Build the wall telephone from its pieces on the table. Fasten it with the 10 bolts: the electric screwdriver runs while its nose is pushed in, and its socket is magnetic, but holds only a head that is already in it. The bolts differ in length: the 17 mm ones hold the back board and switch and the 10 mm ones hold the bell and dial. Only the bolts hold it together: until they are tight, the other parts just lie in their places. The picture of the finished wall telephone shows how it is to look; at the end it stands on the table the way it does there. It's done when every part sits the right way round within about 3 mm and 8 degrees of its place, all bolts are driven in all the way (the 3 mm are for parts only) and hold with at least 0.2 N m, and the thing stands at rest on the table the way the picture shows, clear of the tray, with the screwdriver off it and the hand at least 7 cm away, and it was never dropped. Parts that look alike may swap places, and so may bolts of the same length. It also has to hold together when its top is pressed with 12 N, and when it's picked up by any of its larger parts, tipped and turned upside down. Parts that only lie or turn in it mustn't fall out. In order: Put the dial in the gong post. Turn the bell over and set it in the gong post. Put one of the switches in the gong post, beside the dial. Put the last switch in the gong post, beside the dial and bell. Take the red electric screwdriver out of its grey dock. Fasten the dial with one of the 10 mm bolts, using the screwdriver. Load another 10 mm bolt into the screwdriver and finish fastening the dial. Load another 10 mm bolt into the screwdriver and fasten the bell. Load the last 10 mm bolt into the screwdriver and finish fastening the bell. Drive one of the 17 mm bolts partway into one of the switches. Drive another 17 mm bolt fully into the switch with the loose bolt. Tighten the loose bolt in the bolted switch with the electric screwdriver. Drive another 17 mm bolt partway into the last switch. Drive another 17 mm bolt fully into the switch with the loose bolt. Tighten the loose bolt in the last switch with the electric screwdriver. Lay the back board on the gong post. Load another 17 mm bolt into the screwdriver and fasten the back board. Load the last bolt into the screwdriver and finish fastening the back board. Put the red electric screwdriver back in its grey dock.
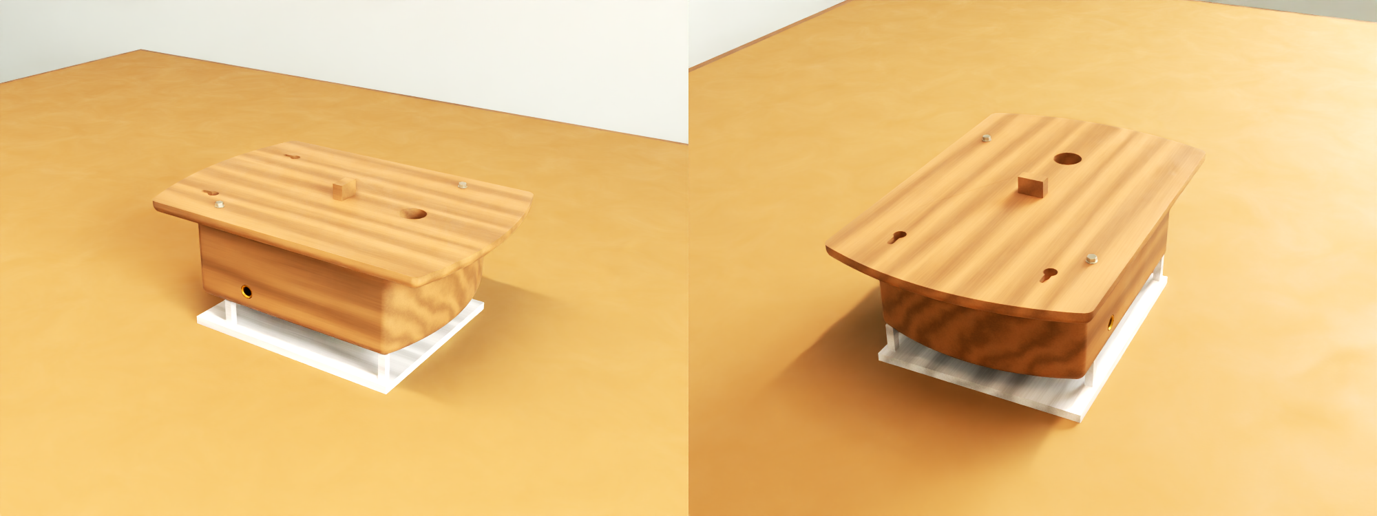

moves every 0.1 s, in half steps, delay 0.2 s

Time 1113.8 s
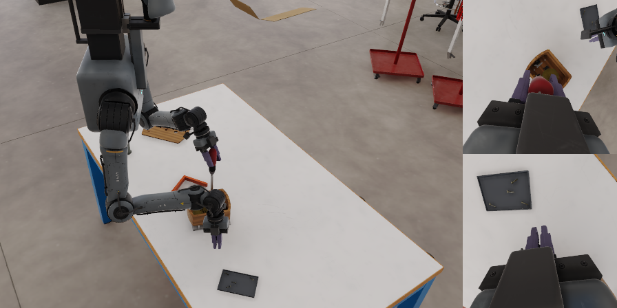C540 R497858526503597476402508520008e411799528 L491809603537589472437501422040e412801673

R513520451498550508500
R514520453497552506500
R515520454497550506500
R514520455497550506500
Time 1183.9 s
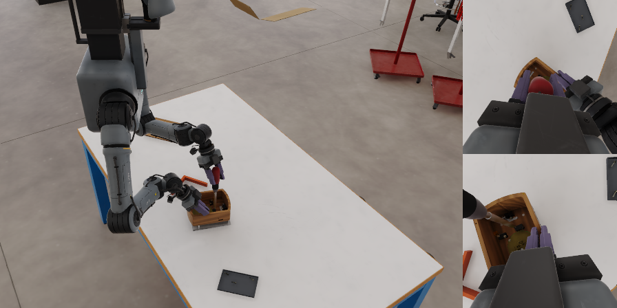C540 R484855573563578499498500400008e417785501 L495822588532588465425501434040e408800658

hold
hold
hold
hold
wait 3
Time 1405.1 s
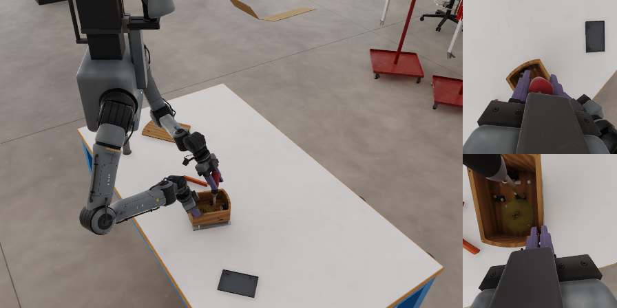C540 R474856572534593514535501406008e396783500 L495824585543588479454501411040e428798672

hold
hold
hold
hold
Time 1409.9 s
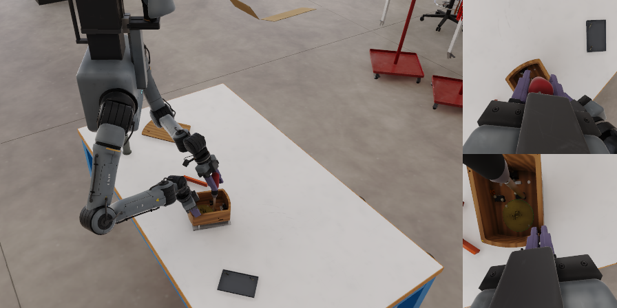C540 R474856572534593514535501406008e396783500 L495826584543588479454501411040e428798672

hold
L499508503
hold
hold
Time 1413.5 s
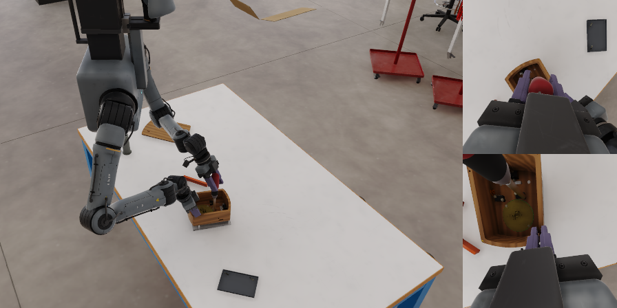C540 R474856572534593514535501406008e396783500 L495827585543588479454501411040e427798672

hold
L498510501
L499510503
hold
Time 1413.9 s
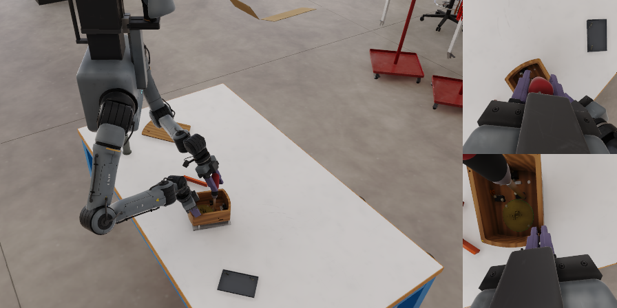C540 R474856572534593514535501406008e396783500 L495827585543588479455501411040e427798672

hold
hold
hold
hold
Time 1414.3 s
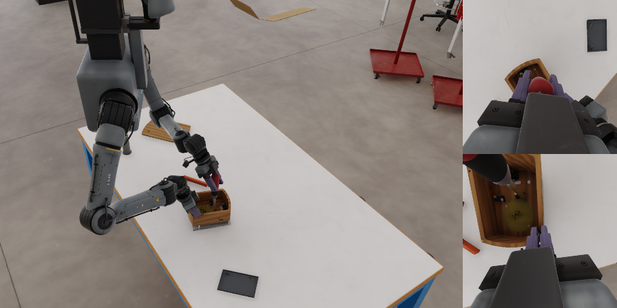C540 R474856572534593514535501406008e396783500 L495827585544588479455501411040e428798672

hold
hold
hold
hold
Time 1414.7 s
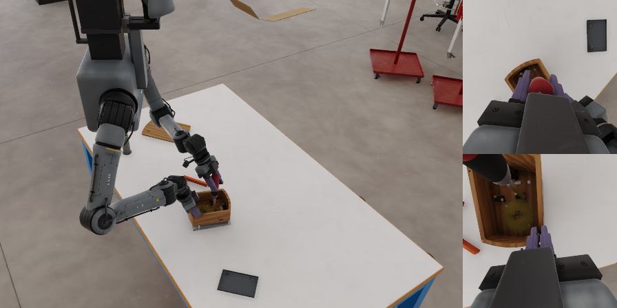C540 R474856572534593514535501406008e396783500 L495827585543588479455501411040e427798672

hold
hold
hold
hold
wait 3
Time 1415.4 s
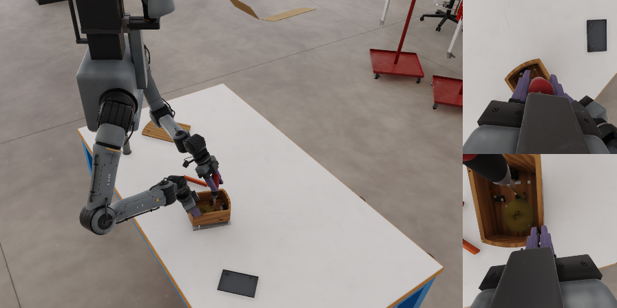C540 R474856572534593514535501406008e396783500 L495827585543588479455501411040e427798672

hold
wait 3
L499506503
L499500503
L501496502502496499500
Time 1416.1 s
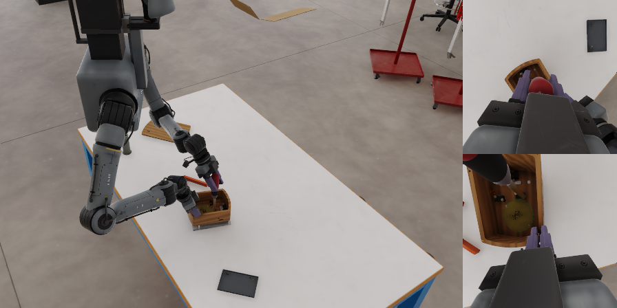C540 R474856572534593514535501406008e396783500 L495827585543588479454501411040e427798672

L502500503502488499500
L500500504502484499500
L500496504502490499500
L502490503
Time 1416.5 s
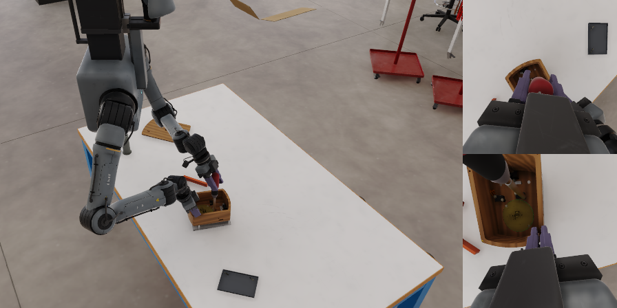C540 R474856572534593514535501406008e396783500 L495826585545587482461501408040e432796673

L501484502
L501480506
L503484517
L502490524
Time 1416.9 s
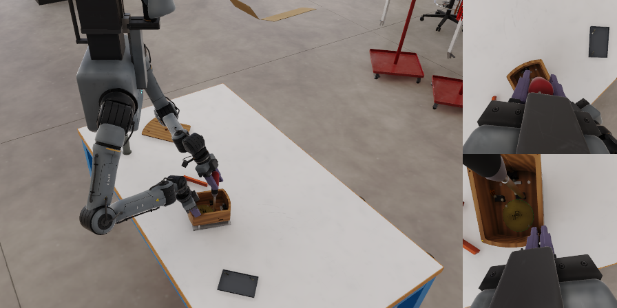C540 R474856572534593514535501406008e396783500 L495823586545588483462502407040e433796674

L504496523
L505500516
L504506507
L504510502
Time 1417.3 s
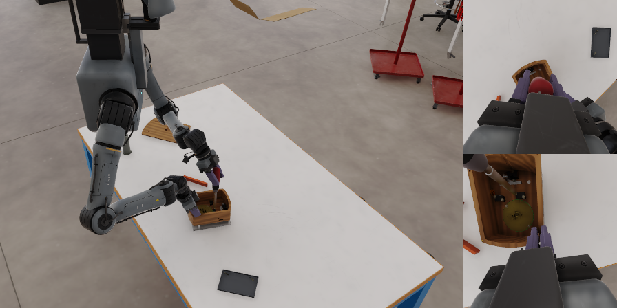C540 R474856572534593514535501406008e396783500 L496822590545588483462502407040e432796676

hold
L500502500
L497504499
hold
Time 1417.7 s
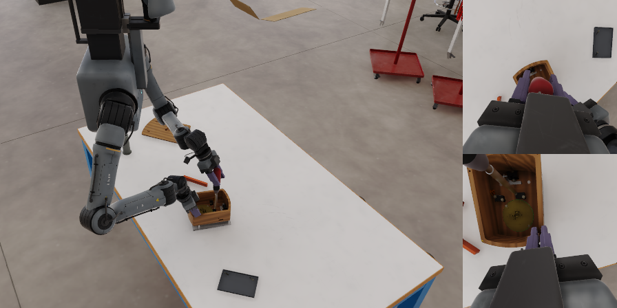C540 R474856572534593514535501406008e396783500 L497824590545588483462502407040e431797676

L498502501
hold
hold
hold
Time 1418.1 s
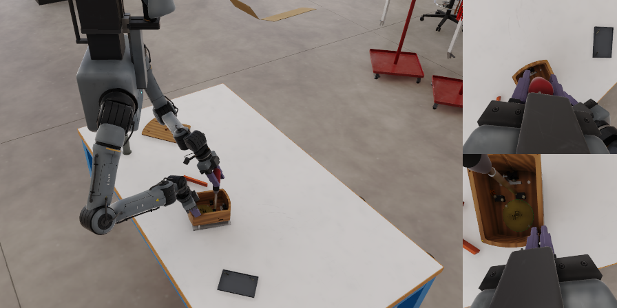C540 R474856572534593514535501406008e396783500 L497825590545588483462502407040e431797676

L501500502
hold
hold
hold
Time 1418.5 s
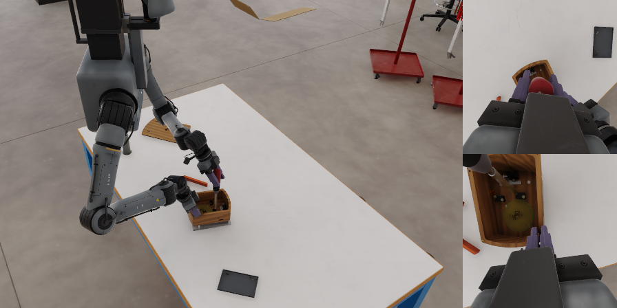C540 R474856572534593514535501406008e396783500 L497825590545588483462502407040e431797676

hold
hold
hold
hold
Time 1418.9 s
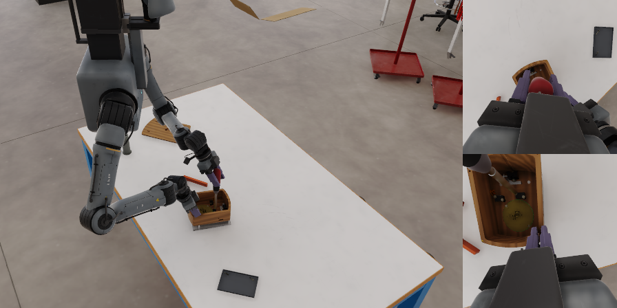C540 R474856572534593514535501406008e396783500 L497825590545588483462502407040e431797676

hold
hold
hold
hold
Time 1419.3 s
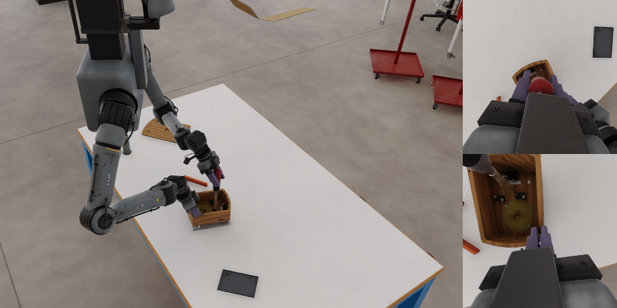C540 R474856572534593514535501406008e396783500 L497825590545588483462502407040e431797676

hold
hold
hold
hold
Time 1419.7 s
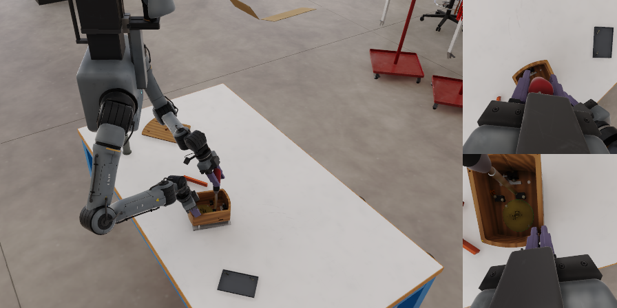C540 R474856572534593514535501406008e396783500 L497825590545588483462502407040e431797676

L498502501
hold
L500504500
hold
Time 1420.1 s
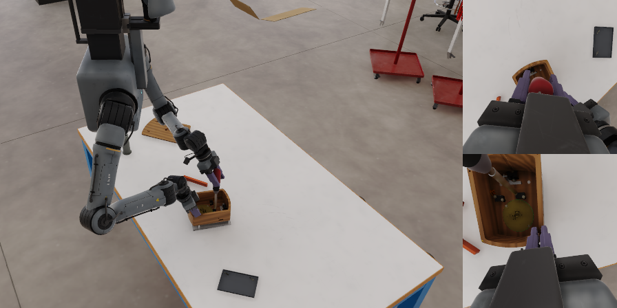C540 R474856572534593514535501406008e396783500 L497825590545587483462502407040e431797676

hold
hold
hold
hold
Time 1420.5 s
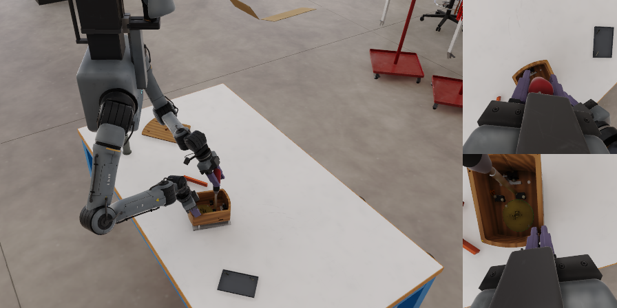C540 R474856572534593514535501406008e396783500 L497825590545588483462502407040e431797676

hold
hold
hold
hold
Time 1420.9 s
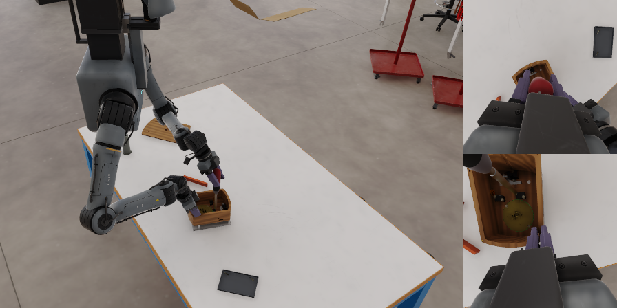C540 R474856572534593514535501406008e396783500 L497825590545588483462502407040e431797676

hold
hold
hold
hold
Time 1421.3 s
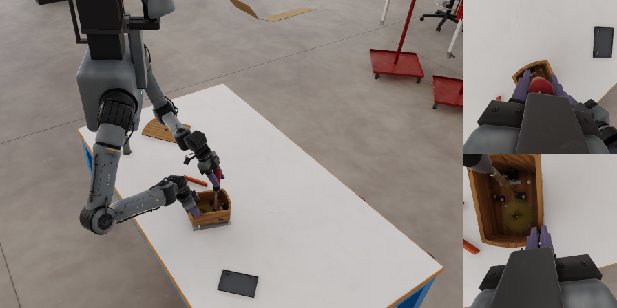C540 R474856572534593514535501406008e396783500 L497825590545588483462502407040e431797676

hold
hold
hold
hold
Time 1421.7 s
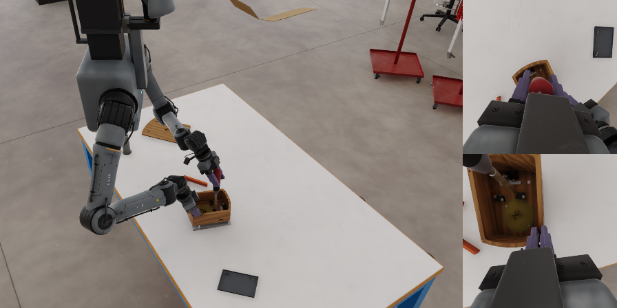C540 R474856572534593514535501406008e396783500 L497825590545588483462502407040e431797676

hold
hold
hold
hold
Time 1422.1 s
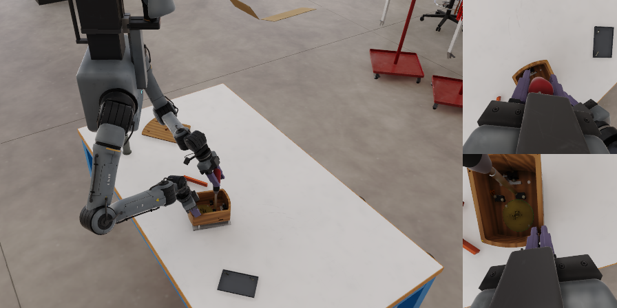C540 R474856572534593514535501406008e396783500 L497825590545588483462502407040e431797676

hold
hold
hold
hold
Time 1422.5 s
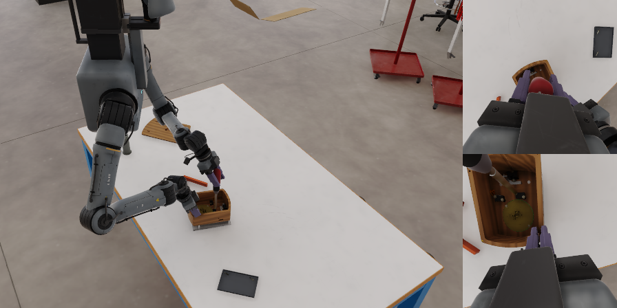C540 R474856572534593514535501406008e396783500 L497825590545588483462502407040e431797676

hold
hold
hold
hold
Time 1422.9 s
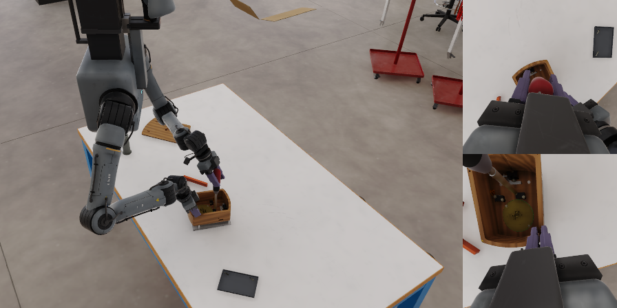C540 R474856572534593514535501406008e396783500 L497825590545588483462502407040e431797676

hold
hold
hold
hold
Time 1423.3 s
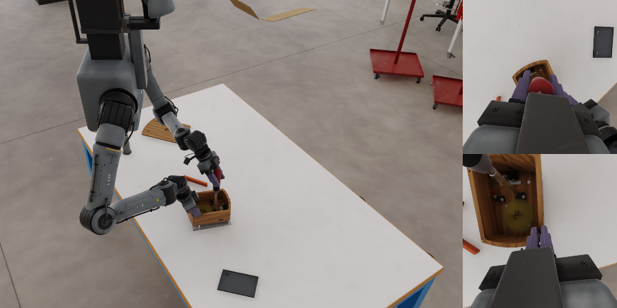C540 R474856572534593514535501406008e396783500 L497825590545588483462502407040e431797676

hold
hold
hold
hold
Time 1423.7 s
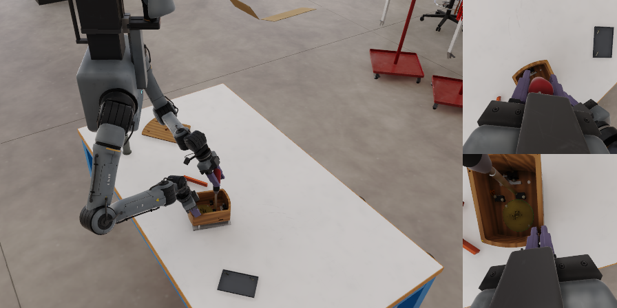C540 R474856572534593514535501406008e396783500 L497825590545588483462502407040e431797676

hold
hold
hold
hold
